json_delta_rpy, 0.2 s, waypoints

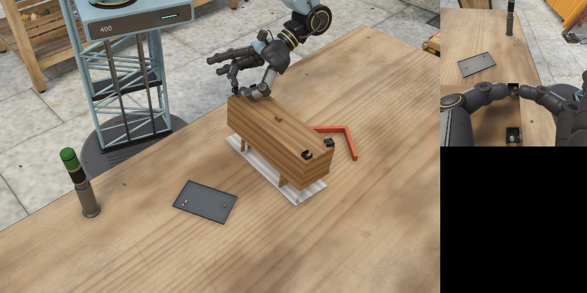R 553 212 951, 11 -83 -54, -99 -16 4, 15, tips 0 -21 158, 30 116 164, 0 18 160, -30 116 164. Base. Camera 1377 -184 1638, -65 28 -71, 39 92 0

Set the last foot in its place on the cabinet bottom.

{"arm": {"position": {"x": 0.6, "y": -1.1, "z": -10.2}, "grip": 0.08, "thumb": {"thumb_x": 0.0, "thumb_y": 1.5, "thumb_z": -0.7}, "index": {"index_x": 0.0, "index_y": 1.0, "index_z": -1.3}, "middle": {"middle_x": 0.0, "middle_y": -1.5, "middle_z": -0.9}, "ring": {"ring_x": 0.0, "ring_y": 0.2, "ring_z": -0.1}}, "base": {"forward": 0.0, "left": 0.1, "turn_left": 0.0}}
